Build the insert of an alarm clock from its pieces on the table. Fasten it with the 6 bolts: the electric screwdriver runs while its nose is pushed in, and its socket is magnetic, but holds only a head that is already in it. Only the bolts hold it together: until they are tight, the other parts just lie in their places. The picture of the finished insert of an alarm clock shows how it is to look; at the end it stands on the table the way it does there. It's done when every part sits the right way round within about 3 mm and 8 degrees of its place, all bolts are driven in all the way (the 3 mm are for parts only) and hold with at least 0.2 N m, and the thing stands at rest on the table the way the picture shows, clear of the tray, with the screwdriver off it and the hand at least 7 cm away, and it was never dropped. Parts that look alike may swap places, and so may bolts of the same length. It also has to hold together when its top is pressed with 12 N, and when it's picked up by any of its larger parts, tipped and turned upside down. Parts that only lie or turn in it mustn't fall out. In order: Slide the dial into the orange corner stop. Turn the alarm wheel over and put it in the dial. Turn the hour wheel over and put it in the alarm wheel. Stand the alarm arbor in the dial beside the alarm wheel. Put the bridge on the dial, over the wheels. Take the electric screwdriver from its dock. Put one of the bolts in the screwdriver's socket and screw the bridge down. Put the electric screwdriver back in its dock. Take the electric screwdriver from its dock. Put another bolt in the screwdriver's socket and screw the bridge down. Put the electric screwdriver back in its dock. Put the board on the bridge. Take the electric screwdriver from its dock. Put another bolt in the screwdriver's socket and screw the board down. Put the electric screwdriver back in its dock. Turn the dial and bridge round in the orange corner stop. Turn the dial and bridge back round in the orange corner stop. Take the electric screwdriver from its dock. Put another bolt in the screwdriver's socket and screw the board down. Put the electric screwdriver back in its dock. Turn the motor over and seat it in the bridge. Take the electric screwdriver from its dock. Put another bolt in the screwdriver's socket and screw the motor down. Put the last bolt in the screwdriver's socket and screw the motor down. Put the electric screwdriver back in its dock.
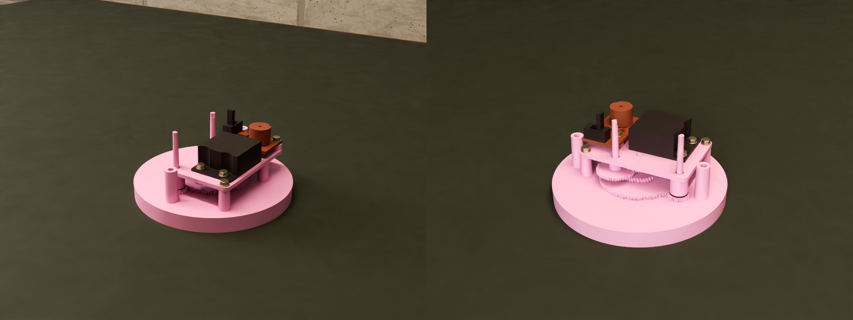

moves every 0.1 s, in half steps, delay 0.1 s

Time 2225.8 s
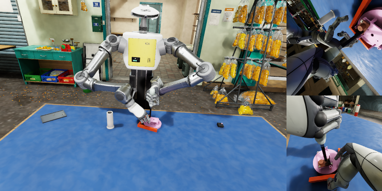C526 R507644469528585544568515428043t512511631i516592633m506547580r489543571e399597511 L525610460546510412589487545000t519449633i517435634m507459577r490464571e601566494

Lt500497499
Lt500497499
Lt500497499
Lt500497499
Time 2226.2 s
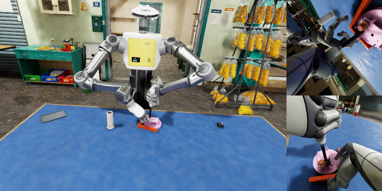C526 R507644469528585544568515428043t512511631i516592633m506547580r489543571e399597511 L525610460546510412589487545000t519449633i517435634m507459577r490464571e601566494

Lt500497499
Lt500497499
Lt500497499
Lt500497499
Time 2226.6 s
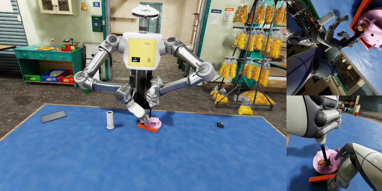C526 R507644469528585544568515428043t512511631i516592633m506547580r489543571e399597511 L525610460546510412589487545000t519449633i517435634m507459577r490464571e601566494

Lt500497499
Lt500497499
Lt500497499
Lt500497499
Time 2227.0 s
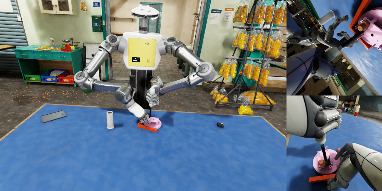C526 R507644469528585544568515428043t512511631i516592633m506547580r489543571e399597511 L525610460546510412589487545000t519449633i517435634m507459577r490464571e601566494

Lt500497499
Lt500497499
Lt500497499
Lt500497499
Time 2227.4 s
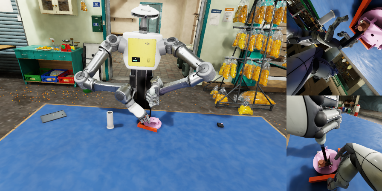C526 R507644469528585544568515428043t512511631i516592633m506547580r489543571e399597511 L525610460546510412589487544000t519449633i517435634m507459577r490464571e601566494

Lt500497499
Lt500497499
Lt500497499
Lt500497499
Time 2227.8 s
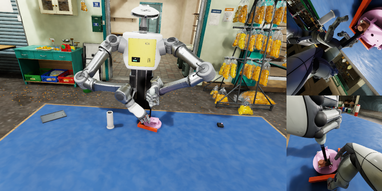C526 R507644469528585544568515428043t512511631i516592633m506547580r489543571e399597511 L525610460546510412589487545000t519449633i517435634m507459577r490464571e601566494

Lt500497499
Lt500497499
Lt500497499
Lt500497499
Lt500497499
Lt500497499
Lt500497499
Lt500497499
Lt500497499
Lt500497499
Lt500497499
Lt500497499
Lt500497499
Lt500497499
Lt500497499
Lt500497499
Lt500497499
Lt500497499
Lt500497499
Lt500497499
Lt500497499
Lt500497499
Lt500497499
Lt500497499
Lt500497499
Lt500497499
Lt500497499
Lt500497499
Lt500497499
Lt500497499
Lt500497499
Lt500497499
Lt500497499
Lt500497499
Lt500497499
Lt500497499
Lt500497499
Lt500497499
Lt500497499
Lt500497499
Lt500497499
Lt500497499
Lt500497499
Lt500497499
Lt500497499
Lt500497499
Lt500497499
Lt500497499
Lt500497499
Lt500497499
Lt500497499
Lt500497499
L499498502t500497499
L499510502t500497499
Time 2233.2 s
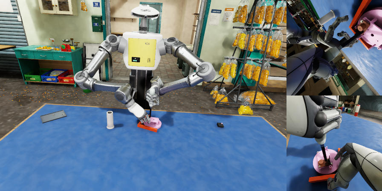C526 R507644469528585544568515428043t512511631i516592633m506547580r489543571e399597511 L525610460546510412589487545000t519449633i517435634m507459577r490464571e601566494

L499524502t500497499e494508501
L500522503t500497499
Lt500497499
L502512501t500498499
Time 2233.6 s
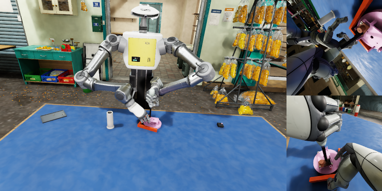C526 R507644469528585544568515428043t512511631i516592633m506547580r489543571e399596511 L524611460546512412589488545000t519449633i517435634m507460577r490465569e601567494

L502510501t500498499
Lt500498499
Lt500497499
Lt500497499
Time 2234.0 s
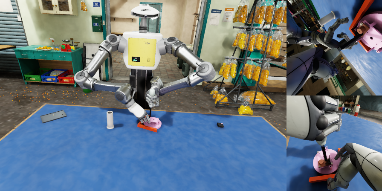C526 R507644469528585544568515428043t512511631i516592633m506547580r489543571e399596511 L524612460546514412589488544000t519449633i517435634m507459578r490464570e601566494

Lt500498499
Lt500498499
Lt500498499
Lt500498499
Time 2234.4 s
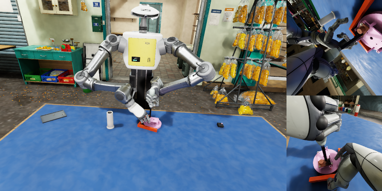C526 R507644469528585544568515428043t512511631i516592633m506547580r489543571e399596511 L524611460545514412589488544000t519449633i517435634m507459578r490464570e601566494

Lt500498499
hold
L502508501t500498500
L502506501
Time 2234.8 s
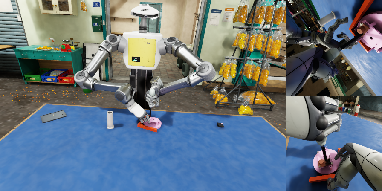C526 R507644469528585544568515428043t512511631i516592633m506547580r489543571e399596511 L524611460545514412589488544000t519449633i517435634m507459578r490464570e601566494

L502502501
L502498501t500497499
L500494500t500497499
L502496501495496497500t500497499
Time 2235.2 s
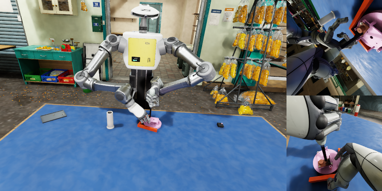C526 R507644469528585544568515428043t512511631i516592633m506547580r489543571e399596511 L524611460546513412589487544000t519449633i517435634m507459578r490464570e601566494

L504498505498490496500t500497499
L504498508498486496500t500497499
L504500508497486498500t500497499
L503500507498490499500t500497499
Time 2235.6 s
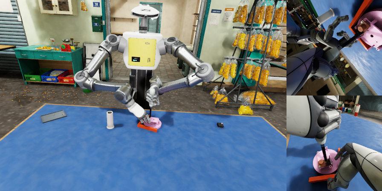C526 R507644469528585544567515428043t512511631i516592633m506547580r489543571e399596511 L525610460551512415586486549000t519449633i517435634m507459578r490464570e599568493

Lt500498499
L499500502498504499500t500498499
L497500500498508499500t500498499
L497500500498508499500t500497499
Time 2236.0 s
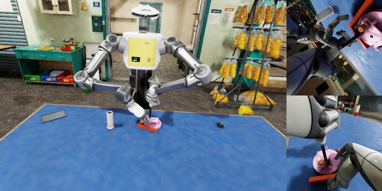C526 R506644469528585544568515428043t512511631i516592633m506547580r489543571e399596511 L526610461554512416584487552000t519449633i517435634m507459578r490464570e599570494

Lt500497499
Lt500498499
Lt500498499
L502500501t500498499
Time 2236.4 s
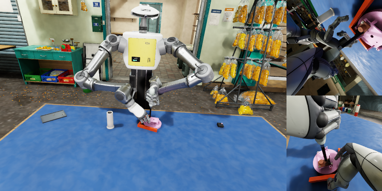C526 R507644469528585544568515428043t512511631i516592633m506547580r489543571e399596511 L525610461551511414586487549000t519449633i517435634m507459578r490464570e600569494

Lt500498499
Lt500498499
hold
Lt500498500
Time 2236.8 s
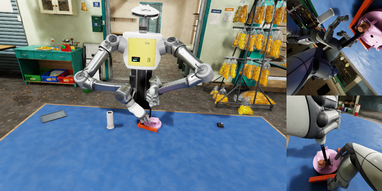C526 R507644469528585544568515428043t512511631i516592633m506547580r489543571e399596511 L525610461551511414586487549000t519449633i517435634m507459578r490464570e600569494

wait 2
Lt500497499
Lt500497499
Lt500497499
Lt500497499
Lt500497499
Lt500497499
Lt500497499
Lt500497499
Lt500497499
Lt500497499
Lt500497499
Lt500497499
Lt500497499
Lt500497499
Lt500497499
Lt500497499
Lt500497499
Lt500497499
Lt500497499
Lt500497499
Lt500497499
Lt500497499
Lt500497499
Lt500497499
Lt500497499
Lt500497499
Lt500497499
Lt500497499
Lt500497499
Lt500497499
Lt500497499
Lt500497499
Lt500497499
Lt500497499
Lt500497499
Lt500497499
Lt500497499
Lt500497499
Lt500497499
Lt500497499
Lt500497499
Lt500497499
Lt500497499
Lt500497499
Lt500497499
Lt500497499
Lt500497499
Lt500497499
Lt500497499
Lt500497499
Lt500497499
Lt500497499
Lt500497499
Lt500497499
Lt500497499
Lt500497499
Lt500497499
Lt500497499
Lt500497499
Lt500497499
Lt500497499
Lt500497499
Lt500497499
Lt500497499
Lt500497499
Lt500497499
Lt500497499
Lt500497499
Lt500497499
Lt500497499
Lt500497499
Lt500497499
Lt500497499
Lt500497499
Lt500497499
Lt500497499
Lt500497499
Lt500497499
Lt500497499
Lt500497499
Lt500497499
Lt500497499
Lt500497499
Lt500497499
Lt500497499
Lt500497499
Lt500497499
Lt500497499
Lt500497499
Lt500497499
Lt500497499
Lt500497499
Lt500497499
Lt500497499
Lt500497499
Lt500497499
Lt500497499
Lt500497499
Lt500497499
Lt500497499
Lt500497499
Lt500497499
Lt500497499
Lt500497499
Lt500497499
Lt500497499
Lt500497499
Lt500497499
Lt500497499
Lt500497499
Lt500497499
Lt500497499
Lt500497499
Lt500497499
Lt500497499
Lt500497499
Lt500497499
Lt500497499
Lt500497499
Lt500497499
Lt500497499
Lt500497499
Lt500497499
Lt500497499
Lt500497499
Lt500497499
Lt500497499
Lt500497499
Lt500497499
Lt500497499
Lt500497499
Lt500497499
Lt500497499
Lt500497499
Lt500497499
Lt500497499
Lt500497499
Lt500497499
Lt500497499
Lt500497499
Lt500497499
Lt500497499
Lt500497499
Lt500497499
Lt500497499
Lt500497499
Lt500497499
Lt500497499
Lt500497499
Lt500497499
Lt500497499
Lt500497499
Lt500497499
Lt500497499
Lt500497499
Lt500497499
Lt500497499
Lt500497499
Lt500497499
Lt500497499
Lt500497499
Lt500497499
Lt500497499
R499502502 Lt500497499
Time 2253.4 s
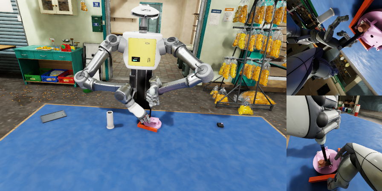C526 R507644469528585544568515428043t512511631i516592633m506547580r489543571e399596511 L525610461551511414586487549000t519449633i517435634m507459578r490464570e600569494

R497506500500502500500 Lt500497499
R497510500 Lt500497499
R499514502 Lt500497499
R498514503 Lt500497499
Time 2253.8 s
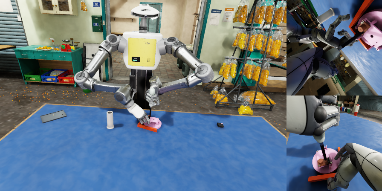C526 R506646469528585544567515427043t512511631i516592633m506547580r489543571e399597511 L525610461551511414586487549000t519449633i517435634m507459578r490464570e600569494

R498512503 Lt500497499
R499510502 Lt500497499
R500510503 Lt500497499
R499510504 Lt500497499
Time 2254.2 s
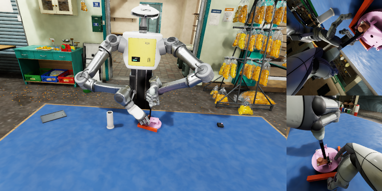C526 R506648469529585543567514427042t512511631i517590632m506547580r489543571e399598512 L525610461551511414586487549000t519449633i517435634m507459578r490464570e600569494

Ri499502500 Lt500497499
Lt500497499
R499508504 Lt500497499
Ri498503501 Lt500497499
Lt500497499
Lt500497499
R499508504503500502500i498504501 Lt500497499
R499510504 Lt500497499
R498512503 Lt500497499
R498514503i498505500 Lt500497499
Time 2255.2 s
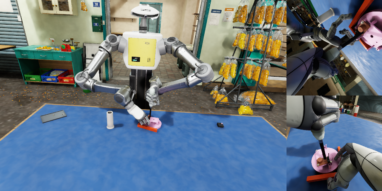C526 R506648469530585543567513427042t512511631i517590633m506547580r489543571e399598512 L525610461551511414586487549000t519449633i517435634m507459578r490464570e600569494

Ri497506500 Lt500497499
Lt500497499
Ri497507500 Lt500497499
Lt500497499
Ri497508500 Lt500497499
Lt500497499
Ri496508500 L500496500t500497499e495492497
Ri496509500 L500494500t500497499
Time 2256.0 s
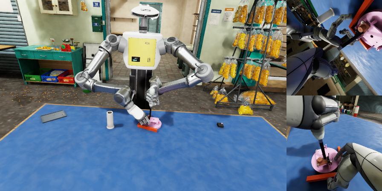C526 R506648469530585543567513427042t512511631i517590632m506547580r489543571e399599513 L525610461551511414586487549000t519449633i517435634m507459578r490464570e600569494

L500494500t500497499
L500492500t500497499
Ri496510500 Lt500497499
L500492500t500497499
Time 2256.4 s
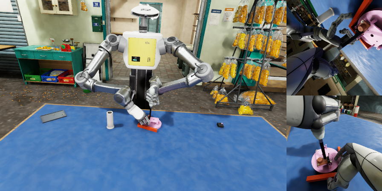C526 R506648469530585543567513427042t512511631i517590632m506547580r489543571e399598513 L525609461551510414586487549000t519449633i517435634m507459578r490464570e599568493

L500492500t500497499
Ri496511500 Lt500497499
L500496500t500497499
Lt500497499
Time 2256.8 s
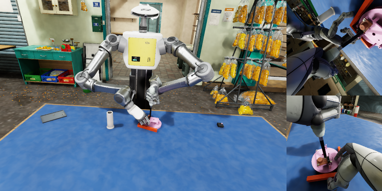C526 R506648469530585543567513427042t512511631i516590632m506547580r489543571e399598513 L525608460551510414586487549000t519449633i517435634m507459578r490464570e599567493

Lt500497499
Ri496512500 Lt500497499
Lt500497499
R499506504 Lt500497499
R499494504i495512500 Lt500497499
R499484504i496512500 Lt500497499
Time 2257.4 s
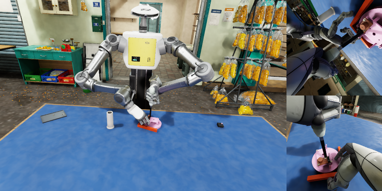C526 R506647469530585543567513427044t512511631i515593633m506547580r489543571e399598513 L525608460551510414586486549000t519449633i517435634m507459578r490464570e599567493

R500478503i498506499 Lt500497499
R500478503i502494500 Lt500497499
R499488504i503490500 Lt500497499
Ri503491500 L499498504t500497499
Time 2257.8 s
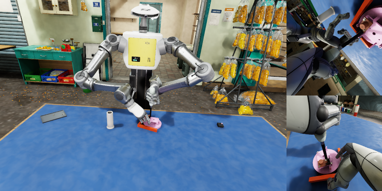C526 R506644469529585544567515427046t512511631i514599632m506547580r489543571e398596512 L525608460551510414586486549000t519449633i517435634m507459578r490464570e599567493

Ri502495500 Lt500497499
Lt500497499
Lt500497499
Lt500497499
Lt500497499
Lt500497499
Lt500497499
Lt500497499
Lt500497499
Lt500497499
Lt500497499
Lt500497499
Lt500497499
Lt500497499
Lt500497499
Lt500497499
Lt500497499
Lt500497499
Lt500497499
Lt500497499
Lt500497499
Lt500497499
Lt500497499
Lt500497499
Lt500497499
Lt500497499
Lt500497499
Lt500497499
Lt500497499
Lt500497499
Lt500497499
Lt500497499
Lt500497499
Lt500497499
Lt500497499
Lt500497499
Lt500497499
Lt500497499
Lt500497499
Lt500497499
Lt500497499
Lt500497499
Lt500497499
Lt500497499
Lt500497499
Lt500497499
Lt500497499
Lt500497499
Lt500497499
Lt500497499
Lt500497499
Lt500497499
Lt500497499
Lt500497499
Lt500497499
Lt500497499
Lt500497499
Lt500497499
Lt500497499
Lt500497499
Lt500497499
Lt500497499
Lt500497499
Lt500497499
Lt500497499
Lt500497499
Lt500497499
Lt500497499
Lt500497499
Lt500497499
Lt500497499
Lt500497499
Lt500497499
Lt500497499
Lt500497499
Lt500497499
Lt500497499
Lt500497499
Lt500497499
Lt500497499
Lt500497499
Lt500497499
Lt500497499
Lt500497499
Lt500497499
Lt500497499
Lt500497499
Lt500497499
Lt500497499
Lt500497499
Lt500497499
Lt500497499
Lt500497499
Lt500497499
Lt500497499
Lt500497499
Lt500497499
Lt500497499
Lt500497499
Lt500497499
Lt500497499
Lt500497499
Lt500497499
Lt500497499
Lt500497499
Lt500497499
Lt500497499
Lt500497499
Lt500497499
Lt500497499
Lt500497499
Lt500497499
Lt500497499
Lt500497499
Lt500497499
Lt500497499
Lt500497499
Lt500497499
Lt500497499
Lt500497499
Lt500497499
Lt500497499
Lt500497499
Lt500497499
Lt500497499
Lt500497499
Lt500497499
Lt500497499
Lt500497499
Lt500497499
Lt500497499
Lt500497499
Lt500497499
Lt500497499
Lt500497499
Lt500497499
Lt500497499
Lt500497499
Lt500497499
Lt500497499
Lt500497499
Lt500497499
Lt500497499
Lt500497499
Lt500497499
Lt500497499
Lt500497499
Lt500497499
Lt500497499
Lt500497499
Lt500497499
Lt500497499
Lt500497499
Lt500497499
Lt500497499
Lt500497499
Lt500497499
Lt500497499
Lt500497499
Lt500497499
Lt500497499
Lt500497499
Lt500497499
Lt500497499
Lt500497499
Lt500497499
Rt500498501i500501501 Lt500497499
R499494502t499496503i500505503 Lt500497499
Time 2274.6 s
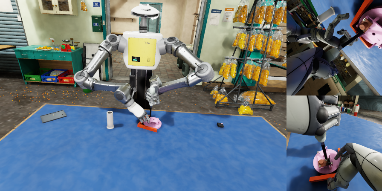C526 R506644469528585544567515427043t512510631i516592633m506547580r489543571e398596511 L525608460551510414586486549000t519449633i517435634m507459578r490464570e599567493

R499490502t499494503i500507503 Lt500497499
R500482500t499495502 L499490502t500497499
R500476500 L498482503t500497499
R490468500499500502500 L496468502t500497499
